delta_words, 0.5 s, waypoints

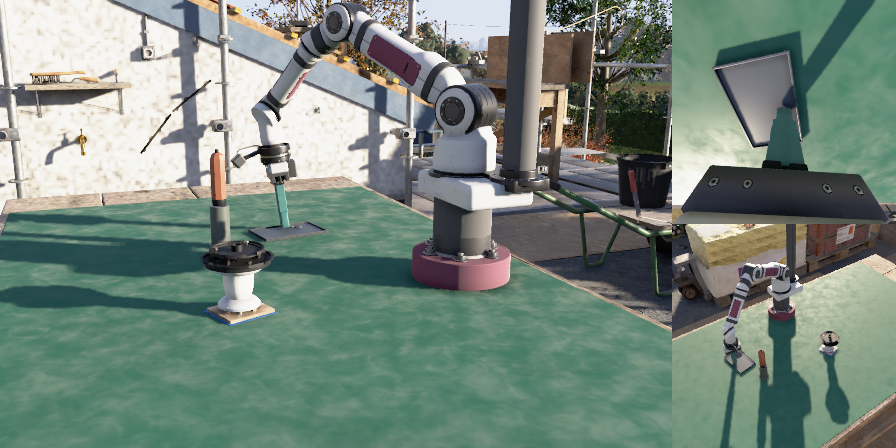R -116 372 1521, 12 99 3, -23 0 97, 0. Camera 391, 0 24 97, 100 1 0

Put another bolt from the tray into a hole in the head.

R right 0 open 11
